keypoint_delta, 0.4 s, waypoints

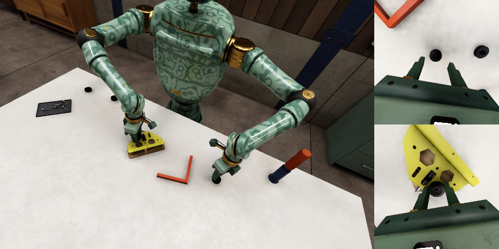R -138 667 474, 0 100 0, -20 0 -98, 37. L 232 646 309, 0 100 0, 83 0 55, 58. Base. Camera 711, 11 75 65, 99 -14 0

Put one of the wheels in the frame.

R502502501500499488498499513 L500500500 B500500500
